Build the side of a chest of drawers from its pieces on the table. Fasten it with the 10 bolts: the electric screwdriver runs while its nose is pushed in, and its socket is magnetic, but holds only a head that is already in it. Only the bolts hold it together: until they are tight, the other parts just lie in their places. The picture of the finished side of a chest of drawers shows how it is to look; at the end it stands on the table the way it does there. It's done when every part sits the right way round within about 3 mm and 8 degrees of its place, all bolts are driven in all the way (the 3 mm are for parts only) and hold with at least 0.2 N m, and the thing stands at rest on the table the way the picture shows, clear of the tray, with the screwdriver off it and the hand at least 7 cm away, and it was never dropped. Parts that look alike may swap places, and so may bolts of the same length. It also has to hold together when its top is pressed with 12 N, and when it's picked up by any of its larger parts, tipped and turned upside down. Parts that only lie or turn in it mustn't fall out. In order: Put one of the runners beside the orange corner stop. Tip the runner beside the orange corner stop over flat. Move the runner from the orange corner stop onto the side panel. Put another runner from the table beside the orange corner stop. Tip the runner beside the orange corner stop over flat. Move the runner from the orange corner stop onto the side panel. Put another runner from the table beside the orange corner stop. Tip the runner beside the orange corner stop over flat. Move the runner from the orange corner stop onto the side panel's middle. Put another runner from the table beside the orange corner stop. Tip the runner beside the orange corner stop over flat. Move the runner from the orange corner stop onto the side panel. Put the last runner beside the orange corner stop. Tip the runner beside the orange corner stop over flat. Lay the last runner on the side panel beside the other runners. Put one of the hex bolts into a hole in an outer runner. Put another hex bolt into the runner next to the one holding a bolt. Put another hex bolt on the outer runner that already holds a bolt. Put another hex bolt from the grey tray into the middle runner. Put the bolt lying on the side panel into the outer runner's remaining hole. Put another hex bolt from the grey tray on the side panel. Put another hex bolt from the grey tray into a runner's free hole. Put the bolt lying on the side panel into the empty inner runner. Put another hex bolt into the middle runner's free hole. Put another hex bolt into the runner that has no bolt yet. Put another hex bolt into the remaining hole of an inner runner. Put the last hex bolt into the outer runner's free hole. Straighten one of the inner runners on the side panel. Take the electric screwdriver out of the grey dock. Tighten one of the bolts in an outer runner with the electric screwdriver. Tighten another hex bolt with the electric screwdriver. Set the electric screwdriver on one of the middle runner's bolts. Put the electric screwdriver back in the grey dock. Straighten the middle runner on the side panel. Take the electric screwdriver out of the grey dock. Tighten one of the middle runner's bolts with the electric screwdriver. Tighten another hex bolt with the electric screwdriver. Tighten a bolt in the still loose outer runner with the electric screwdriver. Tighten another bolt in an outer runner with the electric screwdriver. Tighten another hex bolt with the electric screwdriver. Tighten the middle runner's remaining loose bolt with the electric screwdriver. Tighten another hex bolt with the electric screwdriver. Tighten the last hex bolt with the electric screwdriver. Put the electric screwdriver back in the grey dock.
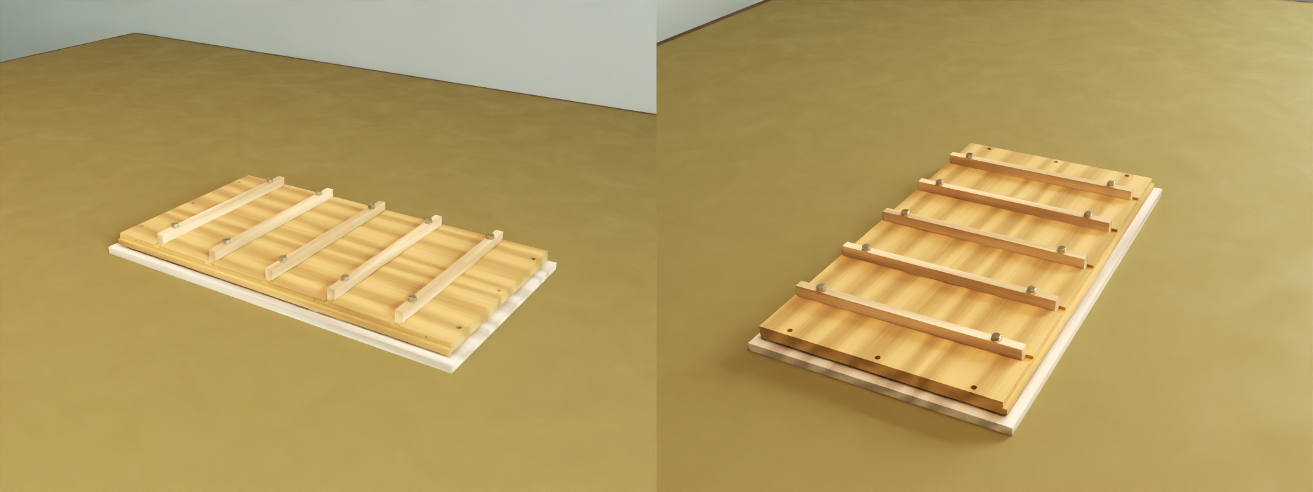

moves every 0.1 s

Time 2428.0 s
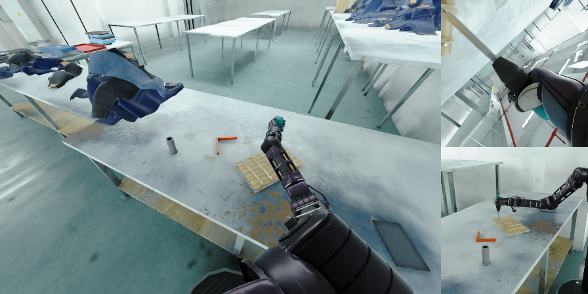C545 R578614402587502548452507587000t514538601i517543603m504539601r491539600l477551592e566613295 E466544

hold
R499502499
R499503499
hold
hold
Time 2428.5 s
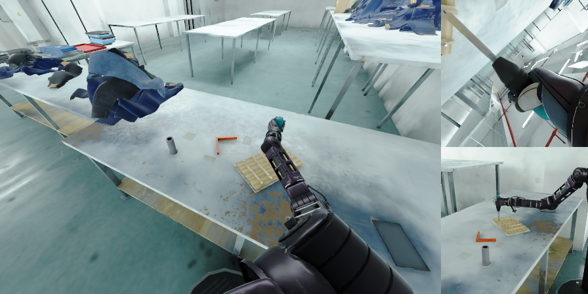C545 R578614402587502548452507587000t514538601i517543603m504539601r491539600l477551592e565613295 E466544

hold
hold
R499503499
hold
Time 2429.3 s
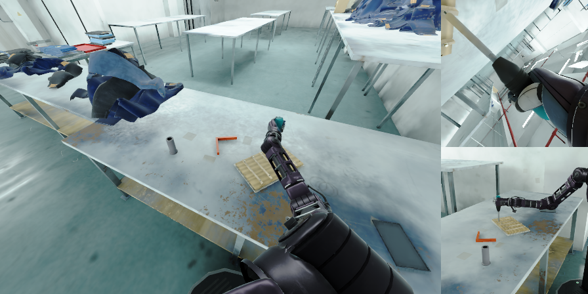C545 R578614402587502548452507587000t514538601i517543603m504539601r491539600l477551592e565613295 E466544

R499503499
Rl501498499
R499503499
Rl500499500
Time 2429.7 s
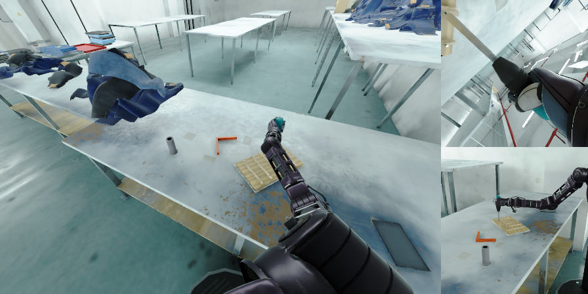C545 R578615402587502548452507587000t514538601i517543603m504539601r491539600l477550591e565613295 E466544

R499504499l500501500
hold
R499503500l500499500
Rl500499500
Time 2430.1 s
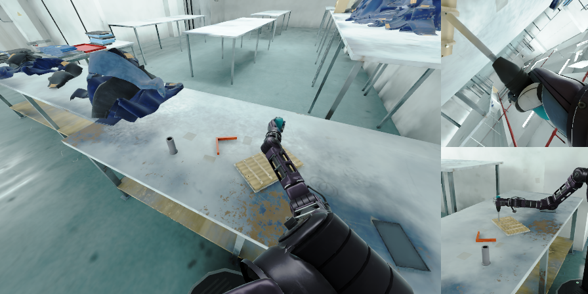C545 R578615402587502548452507587000t514538601i517543603m504539601r491539600l477551591e565613295 E466544

R499503499
hold
R499503499
hold
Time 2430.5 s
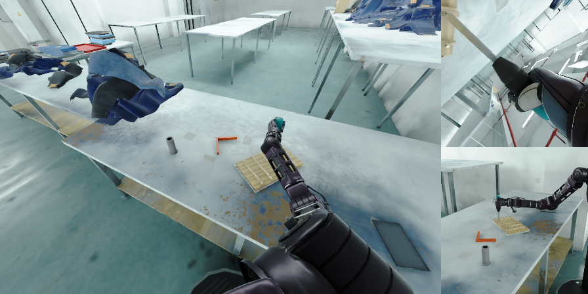C545 R578615402587502548452507587000t514538601i517543603m504539601r491539600l477551591e565613295 E466544

hold
R499504499
hold
R499503499
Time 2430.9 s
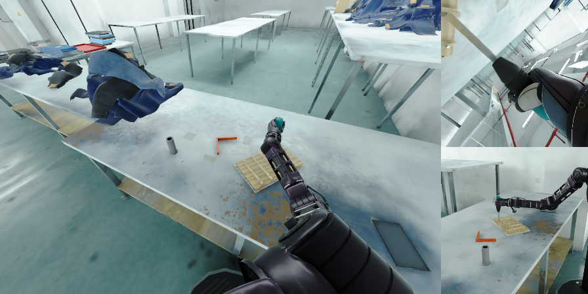C545 R578615402587502548452507587000t514538601i517543603m504539601r491539600l477551591e565613295 E466544

hold
hold
R499503499
hold
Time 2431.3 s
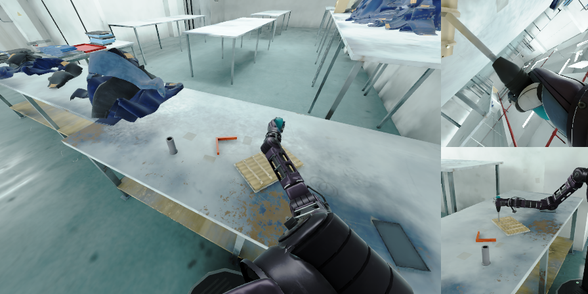C545 R578615402587502548452507587000t514538601i517543603m504539601r491539600l477551591e565613295 E466544

Rl501499500
R499504499
hold
R499503499
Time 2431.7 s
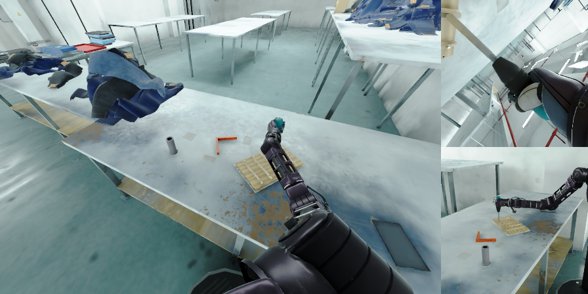C545 R578616402587502548452507587000t514538601i517543603m504539601r491539600l477551591e565613295 E466544

hold
hold
hold
R499503499
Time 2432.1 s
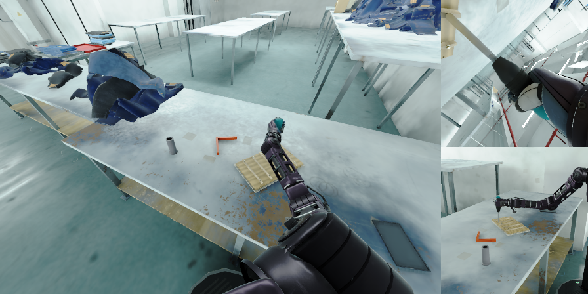C545 R578616402587502548452507587000t514538601i517543603m504539601r491539600l477551591e565613295 E466544

hold
hold
R499503499
hold
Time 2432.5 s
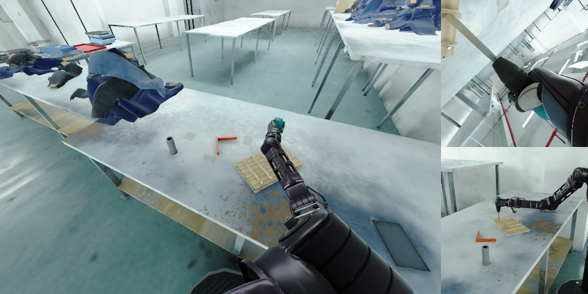C545 R578616402587502548452507587000t514538601i517543603m504539601r491539600l477551591e565613295 E466544

R499503499
hold
hold
hold
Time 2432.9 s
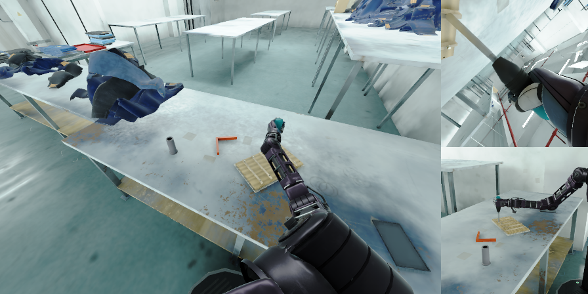C545 R578616402587502548452507587000t514538601i517543603m504539601r491539600l477551591e565613295 E466544

hold
hold
hold
R499503499
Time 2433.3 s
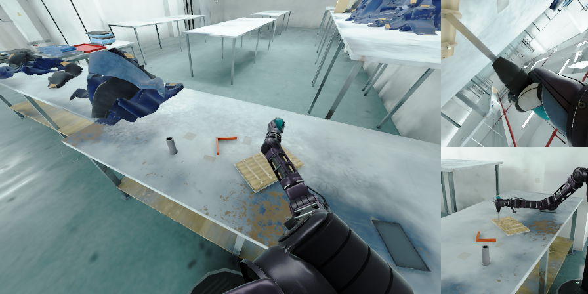C545 R578616402587502549451507587000t514538601i517543603m504539601r491539600l477551591e565613295 E466544

hold
hold
hold
R499503500
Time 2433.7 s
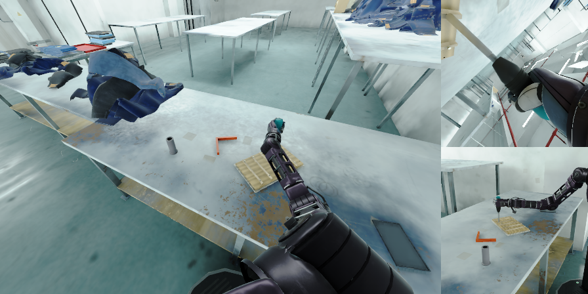C545 R578616402587502548452507587000t514538601i517543603m504539601r491539600l477551591e565613295 E466544

hold
R499503499
hold
R499503499
hold
hold
Rl499500500
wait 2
Rl501499500e494505498
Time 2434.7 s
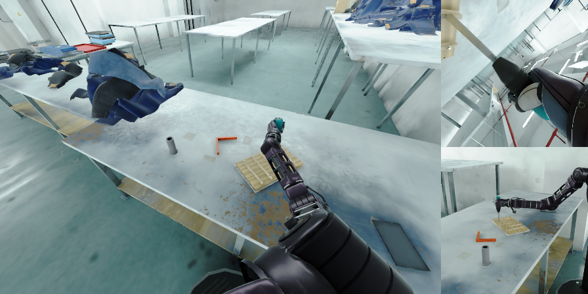C545 R578616402587502548452507587000t514538601i517543603m504539601r491539600l476551592e565613295 E466544

R499502499
R499500499
R501500501499500502500
R504502502497500504500
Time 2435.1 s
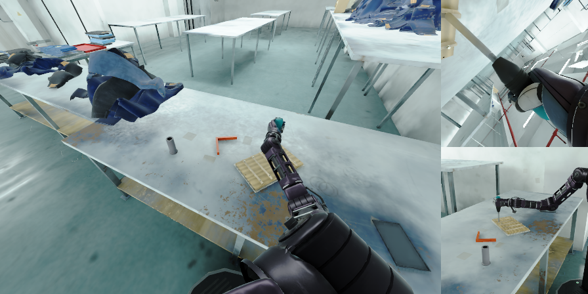C545 R578616402587503548451507587000t514538601i517543603m504539601r491539600l477551592e564614295 E466544

R507503504496500506500
R509505505495500508500
R511505506495500509500
R511505506495500509500
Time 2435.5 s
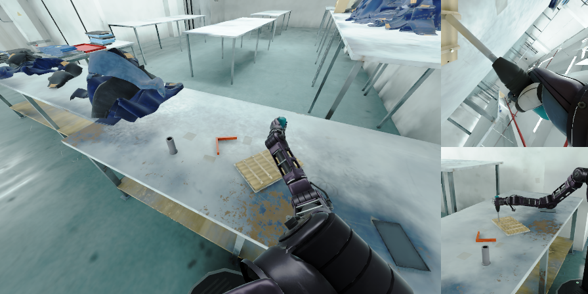C545 R582617404586516548450507587000t514538601i517543603m504539601r491539600l477551592e567610298 E466544

R511505506495500509500
R510506506495500509500
R510506506495500509500
R510506505495500509500
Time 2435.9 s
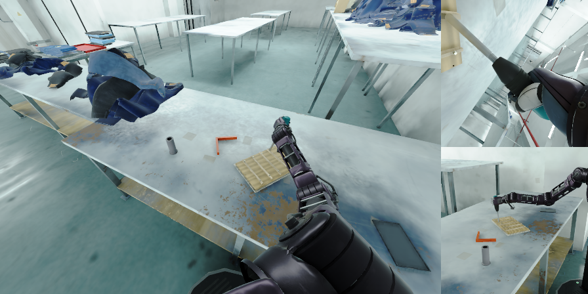C545 R586620407583531546449507586000t514538601i517543603m504539601r491539600l477551592e570605301 E466544

R508505504495500508500
R507504503496500507500
R504500502497500505500
R502496500
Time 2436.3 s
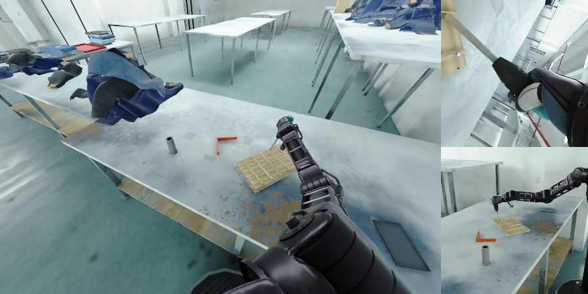C545 R590622408579542544449507586000t514538601i517543603m504539601r491539600l477551592e572601303 E466544

R499495499
hold
Rt505521489
hold
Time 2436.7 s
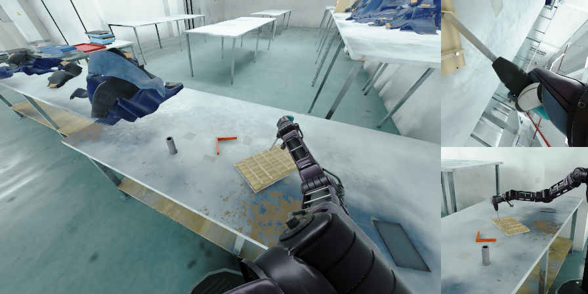C545 R590622408579542544449507586000t514538601i517543603m504539601r491539600l477551592e572601303 E466544

hold
hold
Rt505520490
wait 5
R499497499
R499493499
R498489498501500500500
